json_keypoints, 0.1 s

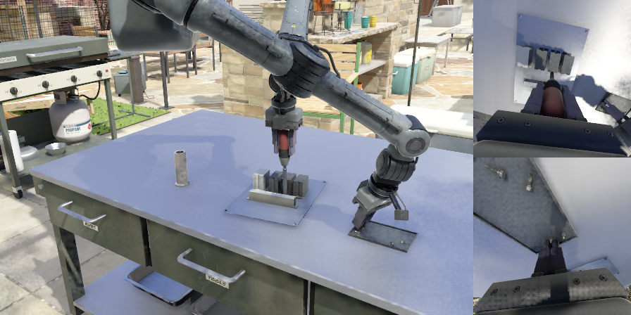R 501 -154 21, -23 35 -91, -83 -55 0, 5. L 319 27 161, 3 7 -100, 91 -42 0, 34. Base. Camera 212 -1180 601, -2 93 -36, 100 1 -3
{"right": {"points": [529.3, -196.6, 129.4, 511.4, -147.4, 20.7, 490.9, -160.9, 20.7]}, "left": {"points": [315.7, 18.9, 280.3, 344.0, 15.7, 160.7, 294.9, 38.4, 160.7]}, "base": [0.0, 0.0, 0.000]}

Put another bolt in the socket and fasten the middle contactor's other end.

{"right": {"points": [524.4, -190.4, 127.8, 509.9, -144.8, 16.9, 487.1, -159.9, 17.0]}, "left": {"points": [315.6, 19.6, 278.1, 332.6, 21.5, 158.4, 305.3, 34.1, 158.5]}, "base": [0.0, 0.1, 0.000]}
